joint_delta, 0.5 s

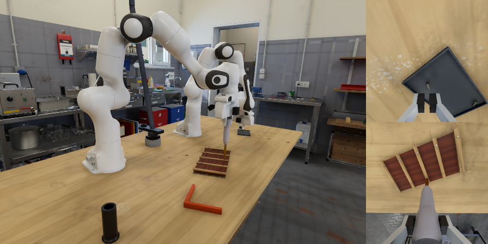R joints 8 14 36 121 -13 47 51, 481 26 220, 2 0 -100, 0 100 0, 34. L joints -20 21 -23 150 39 13 -188, 315 678 34, 0 0 -100, 95 -32 0, 7. Camera 904 -931 464, -57 79 -23, 81 59 2

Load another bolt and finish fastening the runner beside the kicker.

R499500500500501500499490 L504496497504497500503501
